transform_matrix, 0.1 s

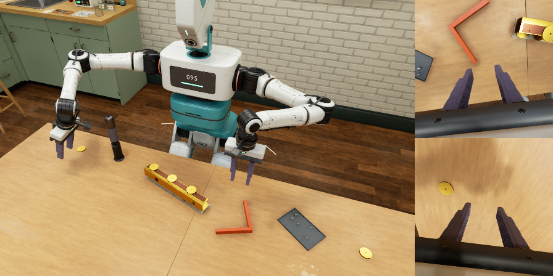R 484 -455 89, 3 -35 -93, 99 12 -2, 54. L 419 299 142, 1 -1 -100, 0 -100 1, 46. Base. Camera 1102 401 895, -73 -25 -64, -34 94 2
right matrix: -0.120 0.992 0.027 0.484 0.927 0.121 -0.355 -0.455 -0.356 -0.018 -0.935 0.089; gripper: 0.054
left matrix: 1.000 -0.005 0.006 0.419 -0.005 -1.000 -0.005 0.299 0.007 0.005 -1.000 0.142; gripper: 0.046
base: 0.000 0.000 0.000

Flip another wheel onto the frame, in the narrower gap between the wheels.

right matrix: 0.003 1.000 -0.019 0.483 0.898 -0.011 -0.440 -0.495 -0.441 -0.016 -0.898 0.064
left matrix: 1.000 -0.003 0.004 0.420 -0.003 -1.000 0.000 0.300 0.004 0.000 -1.000 0.142
